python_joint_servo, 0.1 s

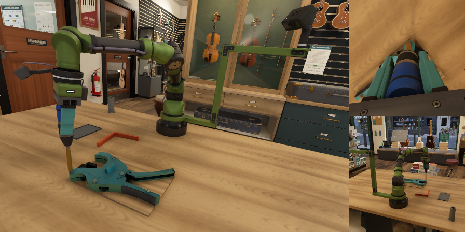R joints -21 54 -67 64 19 98 145, 540 -105 181, 10 -7 -99, -50 -87 1, 37. Camera 854 318 388, -89 -32 -31, -37 93 9
arm.servo_j([-0.366, 0.950, -1.171, 1.111, 0.331, 1.710, 2.538])
arm.gripper.move(0.037)

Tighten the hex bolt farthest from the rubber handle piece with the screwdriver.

arm.servo_j([-0.368, 0.947, -1.172, 1.116, 0.339, 1.703, 2.539])
arm.gripper.move(0.001)
